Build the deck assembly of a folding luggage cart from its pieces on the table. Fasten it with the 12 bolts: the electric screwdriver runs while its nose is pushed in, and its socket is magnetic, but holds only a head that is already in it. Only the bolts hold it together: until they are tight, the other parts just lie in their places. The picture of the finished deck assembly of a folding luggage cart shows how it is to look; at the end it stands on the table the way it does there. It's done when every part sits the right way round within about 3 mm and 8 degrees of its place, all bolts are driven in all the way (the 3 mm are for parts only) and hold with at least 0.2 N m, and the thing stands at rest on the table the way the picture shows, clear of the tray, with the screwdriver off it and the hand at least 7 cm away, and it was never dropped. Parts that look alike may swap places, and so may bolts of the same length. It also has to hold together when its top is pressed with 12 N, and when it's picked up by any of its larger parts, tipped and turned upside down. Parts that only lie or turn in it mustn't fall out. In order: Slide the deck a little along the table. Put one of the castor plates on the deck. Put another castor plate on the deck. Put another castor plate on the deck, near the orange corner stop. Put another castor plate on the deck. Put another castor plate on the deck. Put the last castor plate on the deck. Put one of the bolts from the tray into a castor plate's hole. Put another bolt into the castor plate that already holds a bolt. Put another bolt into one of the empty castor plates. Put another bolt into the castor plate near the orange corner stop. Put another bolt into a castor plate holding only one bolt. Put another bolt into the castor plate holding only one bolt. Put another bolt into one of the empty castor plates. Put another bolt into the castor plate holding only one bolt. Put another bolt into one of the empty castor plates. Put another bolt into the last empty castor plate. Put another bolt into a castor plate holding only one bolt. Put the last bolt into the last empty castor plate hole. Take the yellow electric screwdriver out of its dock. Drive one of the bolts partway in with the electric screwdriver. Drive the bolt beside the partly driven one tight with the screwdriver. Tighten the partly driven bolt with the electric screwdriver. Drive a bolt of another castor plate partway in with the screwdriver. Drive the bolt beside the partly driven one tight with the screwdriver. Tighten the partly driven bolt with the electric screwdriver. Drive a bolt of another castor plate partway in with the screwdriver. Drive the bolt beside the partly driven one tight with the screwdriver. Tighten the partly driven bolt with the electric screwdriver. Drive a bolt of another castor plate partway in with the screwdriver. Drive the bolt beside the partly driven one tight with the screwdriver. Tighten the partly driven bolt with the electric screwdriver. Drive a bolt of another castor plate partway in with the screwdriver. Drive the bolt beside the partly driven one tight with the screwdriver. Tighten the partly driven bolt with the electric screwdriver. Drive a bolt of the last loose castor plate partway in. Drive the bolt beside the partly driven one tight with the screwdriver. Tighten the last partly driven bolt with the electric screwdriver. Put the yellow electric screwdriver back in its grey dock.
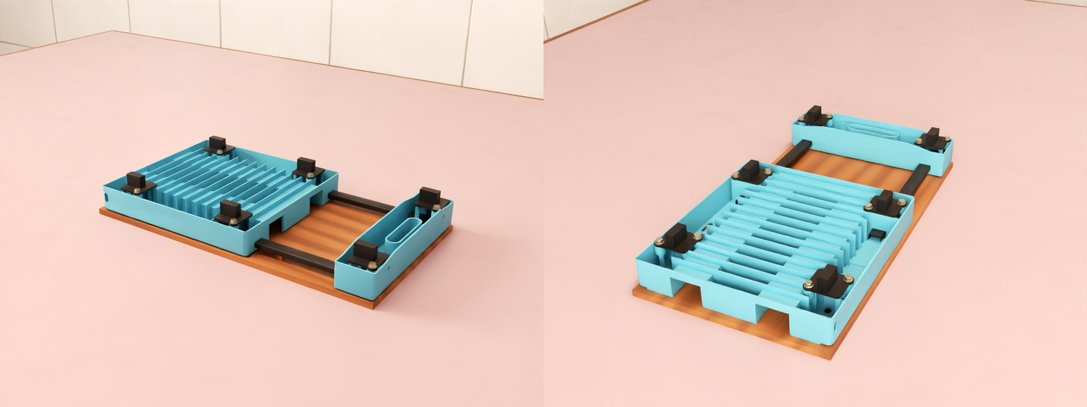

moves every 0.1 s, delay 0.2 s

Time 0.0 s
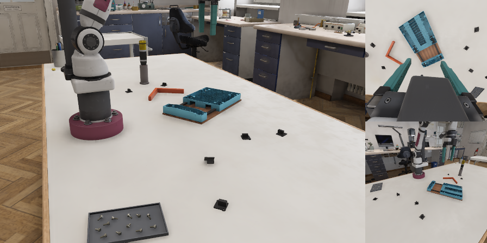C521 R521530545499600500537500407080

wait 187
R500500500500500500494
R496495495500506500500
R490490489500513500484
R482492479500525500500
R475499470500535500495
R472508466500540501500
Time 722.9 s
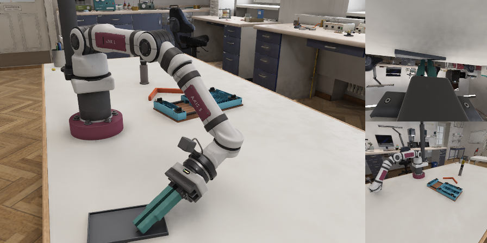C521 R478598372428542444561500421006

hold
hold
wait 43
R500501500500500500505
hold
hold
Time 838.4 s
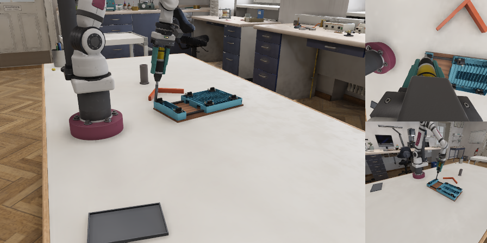C521 R477567549483598494581518555034

R506503507496500503500
R506503507497500503500
R506504506497501503500
R506504507497500503500
R506504507497500503500
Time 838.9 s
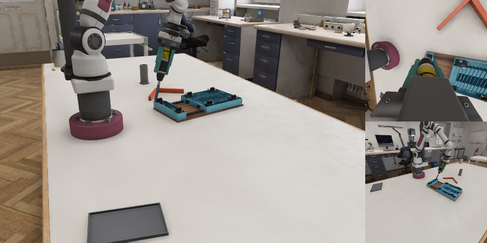C521 R479568552473595482579532553034

R506504506498500502500
R505504506498500502500
R505503505498500502500
R503501503
R501499501500501500500
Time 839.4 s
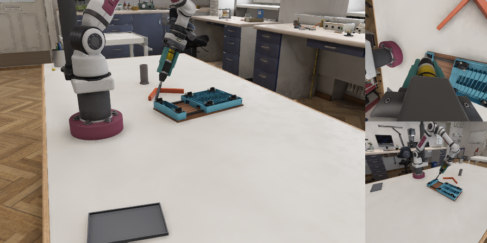C521 R482569554466590474576543549034

R500497500
R499493498501500499500
R497488496503500498500
R495485494505500496500
R495485491508500493500
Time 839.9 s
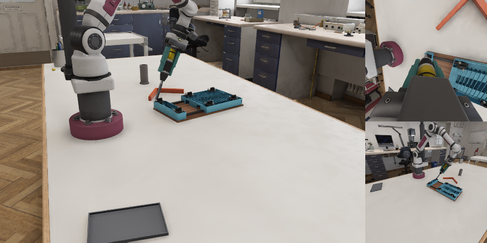C521 R482568555465590473576544549034

R495487489511500490500
R496491487513500489500
R497494487514499489500
R499495487513499489500
R500496489511500490500
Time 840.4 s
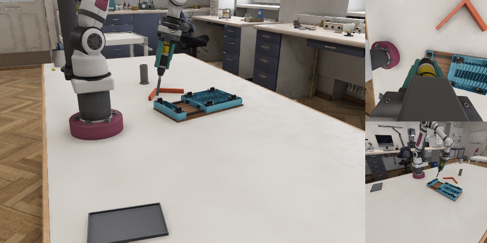C521 R480562550479597490581523554033

R500497491508500493500
R499498494505500496500
R500499497502500498500
hold
hold
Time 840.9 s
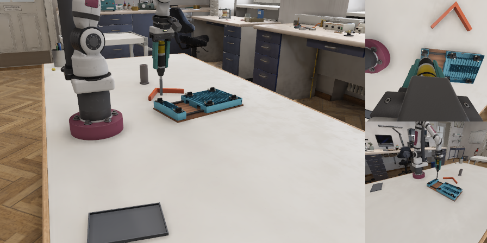C521 R480561545495600508582500557034

hold
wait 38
R501500500
R502502498
R503503496
R504503496
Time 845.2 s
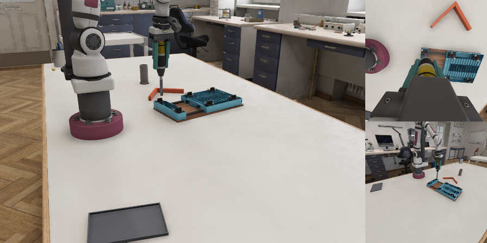C521 R480561544495600508582499557034

R504503497
R502504499
R500505500
R499506500
R500507500
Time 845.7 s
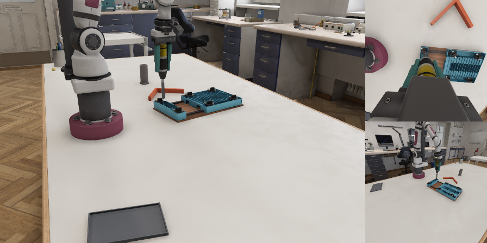C521 R481563543495600508582499557034

R500506500
R500504500
R500504499
hold
R499503500
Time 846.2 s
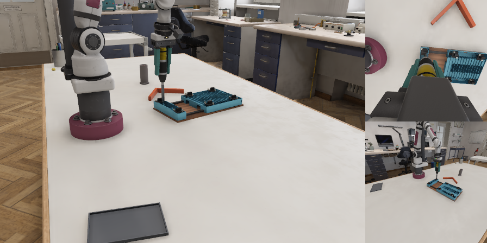C521 R481566543495600508582499557034

hold
R500503501
R500503501
hold
R500502500
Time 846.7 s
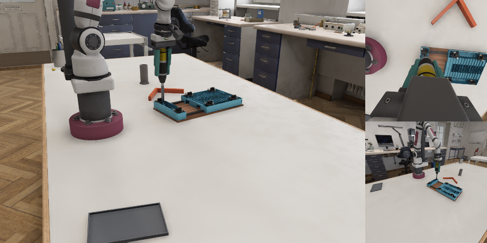C521 R481567543495600508582500557034

hold
R500503500
hold
R500503500
R500504500
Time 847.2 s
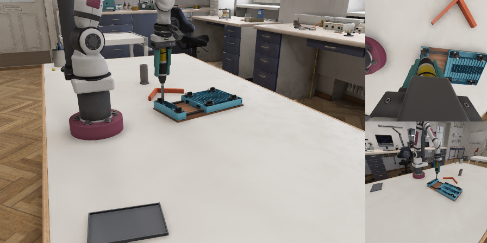C521 R481567543495600508582499557034

R500504500
hold
hold
hold
hold
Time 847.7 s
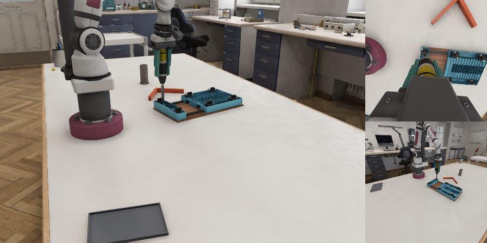C521 R481567543495600508582500557034

hold
hold
R502503501499500501500
R503502503498500503500
R505501504497500504500
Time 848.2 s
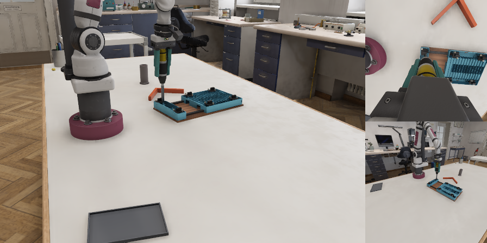C521 R481567543495600508582500557034

R506501504497500505500
R507502504497500505500
R507503505497500505500
R507503505496500505500
R508503505497501505500
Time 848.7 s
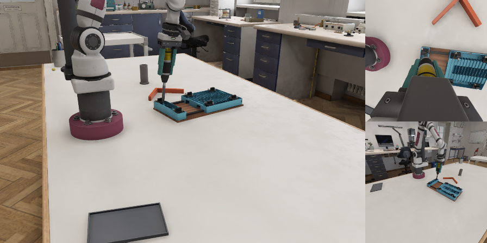C521 R484567544485599502582511557034

R508503505497501505500
R508503505497500504500
R508503505497500504500
R508503505497500504500
R507504505498500503500
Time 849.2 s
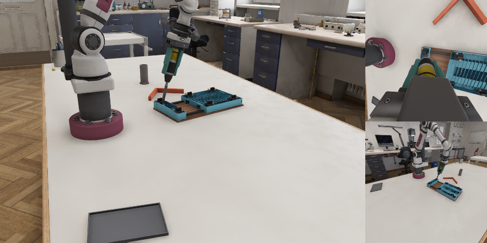C521 R487567547471595492579528555034

R507504504498500503500
R507504505498500503500
R507504505498500503500
R506504505498500503500
R506503504499501502500
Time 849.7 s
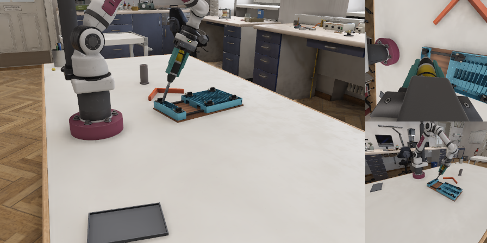C521 R490568549460590484575542552034

R504501503500501501500
hold
R500497500
R499495499
R497490498501500498500
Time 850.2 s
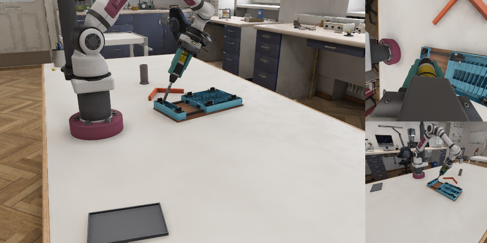C521 R492569550456588482573546550034

R496486496503499495500
R494485491505499493500
R494487484506500491500
R497490476507500489500
R500493469508500489500
